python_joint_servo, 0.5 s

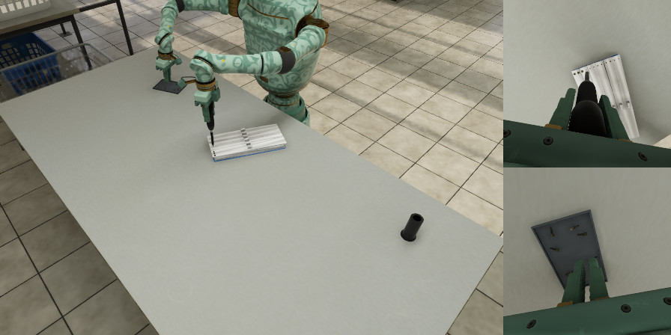R joints 104 57 -104 105 -129 95 -93, 518 -322 61, 6 -10 -99, 91 40 1, 8. L joints 107 22 -82 51 129 -123 10, 665 222 195, 0 0 -100, -87 -49 0, 34. Torso joints 223. Base. Camera 1275 1115 965, -48 -53 -70, -73 68 -1
right.servo_j([1.807, 0.998, -1.808, 1.825, -2.243, 1.659, -1.627])
right.gripper.move(0.008)
left.servo_j([1.861, 0.389, -1.439, 0.890, 2.258, -2.141, 0.181])
left.gripper.move(0.034)
torso.move(0.223)
base.move(0.000, 0.000, 0.000)

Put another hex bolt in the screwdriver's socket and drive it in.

right.servo_j([1.840, 1.106, -2.000, 1.960, -2.671, 1.698, -1.573])
right.gripper.move(0.009)
left.servo_j([1.842, 0.393, -1.435, 0.894, 2.230, -2.116, 0.165])
left.gripper.move(0.024)
